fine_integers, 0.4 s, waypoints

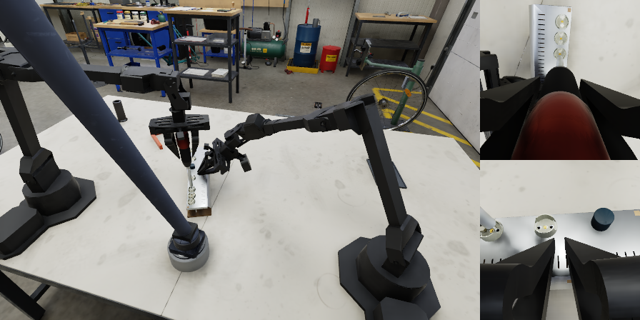R 256 68 52, -26 65 -71, 92 38 0, 8. L 186 75 174, 0 -2 -100, -39 92 -2, 34. Camera -310 -211 571, 77 20 -60, 26 -97 1
25569,6767,5216,-13584,-20283,-5565,832,18609,7501,17411,6269,-30703,361,3447

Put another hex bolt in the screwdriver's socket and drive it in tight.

25571,6770,5217,-13589,-20283,-5544,832,18618,7477,17110,6252,-30710,364,2354
